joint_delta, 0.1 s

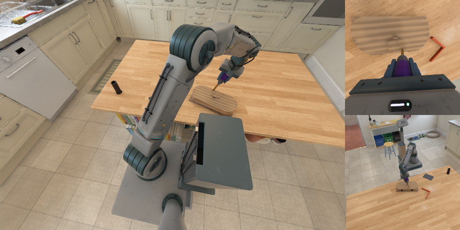R joints 116 37 -18 78 28 65 -34, -269 -519 186, 13 -22 -97, 94 -28 19, 34. Torso joints 431. Base. Head -80 58. Camera -65 81 668, 9 -52 -85, -99 -17 0

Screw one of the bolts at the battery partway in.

R494495492487487519512490 B500500500 E501500
